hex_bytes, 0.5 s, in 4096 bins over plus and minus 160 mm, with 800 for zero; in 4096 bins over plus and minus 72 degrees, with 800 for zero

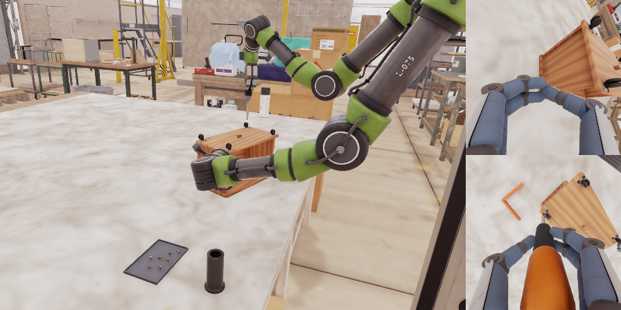R 73 216 1381, -1 100 -1, 19 -1 -98, 19, tips 0 -19 145, 12 18 146, -12 17 146. L -59 436 1001, -22 57 79, 61 -55 57, 0, tips 0 5 129, 12 -4 131, -12 -5 131. Base. Camera 565, 1 35 94, 100 -4 0

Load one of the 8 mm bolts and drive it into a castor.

7F18098ED800800800F68800800800800800800800800800800800800800800800FEC800800800800800800800800800800800800
